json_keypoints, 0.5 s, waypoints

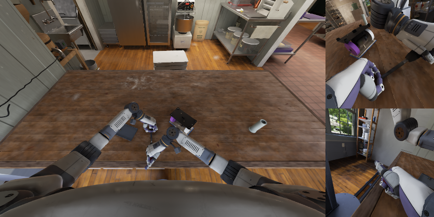R 260 62 9, -49 16 -86, -19 94 29, 0, tips 68 94 80, 22 40 74, 5 33 60, -12 30 57, -27 40 69. L 462 80 -4, -34 -2 -94, -8 100 1, 0, tips 18 -41 106, 19 -53 108, 6 -45 62, -10 -43 56, -22 -42 51. Base. Head 0 52. Camera 125 0 697, 61 0 -79, 0 -100 0
{"right": {"points": [318.8, 42.8, 111.6, 261.9, 52.9, 6.0, 258.1, 71.6, 11.7], "thumb": [67.8, 94.2, 79.6], "index": [21.5, 40.1, 74.5], "middle": [5.3, 32.7, 60.3], "ring": [-11.6, 30.3, 57.3], "little": [-27.5, 40.0, 69.4]}, "left": {"points": [502.6, 82.9, 108.6, 460.7, 90.1, -4.1, 462.4, 70.1, -4.2], "thumb": [17.5, -40.6, 105.9], "index": [19.1, -52.7, 107.8], "middle": [6.4, -44.6, 62.5], "ring": [-9.9, -42.7, 56.1], "little": [-21.9, -41.9, 50.8]}, "base": [0.0, 0.0, 0.000], "head": [-0.001, 0.909]}

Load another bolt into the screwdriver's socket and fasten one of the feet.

{"right": {"points": [324.1, 42.9, 111.6, 267.0, 52.8, 6.0, 263.1, 71.6, 11.8], "thumb": [64.5, 95.9, 79.9], "index": [21.8, 40.6, 72.0], "middle": [5.3, 34.8, 56.9], "ring": [-11.9, 31.7, 55.0], "little": [-27.6, 40.8, 68.7]}, "left": {"points": [499.9, 81.9, 106.5, 457.8, 89.5, -6.1, 459.5, 69.0, -6.2], "thumb": [20.5, -56.4, 94.1], "index": [22.1, -38.5, 98.4], "ring": [-10.0, -42.3, 56.3], "little": [-21.3, -41.2, 51.5]}, "base": [0.0, -0.2, 0.000], "head": [-0.002, 0.908]}
